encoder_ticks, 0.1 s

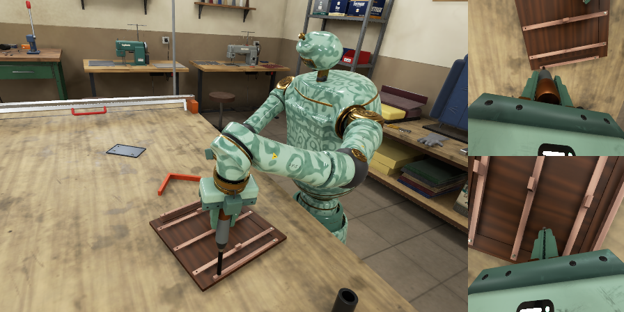R joints 69 -15 -62 71 68 -105 -130, 527 179 21, 23 29 -93, 78 -62 0, 2. L joints 101 46 -62 52 137 -137 -34, 624 422 189, -1 -22 -98, -100 3 0, 30. Torso joints 197. Base. Camera 786 879 598, -32 -83 -45, -94 32 8
2828,1878,1345,2856,2826,856,563,2,3200,2573,1345,2637,3602,485,1663,30,197,0,0,2048

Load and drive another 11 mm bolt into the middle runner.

2824,1878,1342,2845,2817,871,553,0,3227,2563,1334,2618,3623,461,1682,0,197,0,0,2048
